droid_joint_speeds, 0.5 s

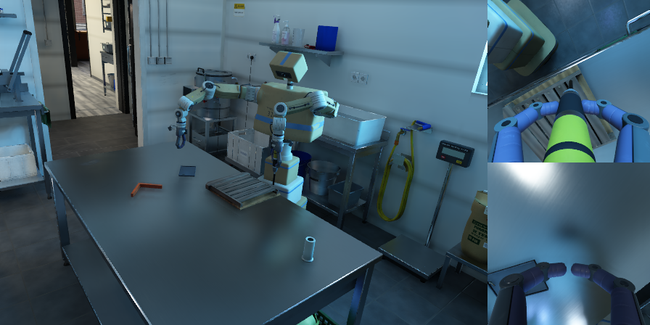R joints 102 44 -133 53 -65 26 -94, 449 -522 91, 0 0 -100, -96 -29 0, 5, tips 0 -11 130, 0 11 131. L joints 112 8 -123 71 -69 30 20, 466 173 171, -4 0 -100, 69 73 -3, 24, tips 0 22 130, 0 -19 130. Torso joints 479. Base. Camera 2106 967 894, -79 -48 -37, -54 84 7

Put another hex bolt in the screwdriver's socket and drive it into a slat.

[0.00, 0.00, 0.00, 0.00, 0.00, 0.00, 0.00, 0.96, 0.000, 0.000, 0.000, 0.000, 0.000, 0.000, -0.03, 0.00, 0.00, 0.00, 0.01, -0.02, 0.01, 0.93, 0.000, 0.000, 0.000, 0.000, 0.000, 0.000, 0.000, 0.000, 0.000, 0.000]
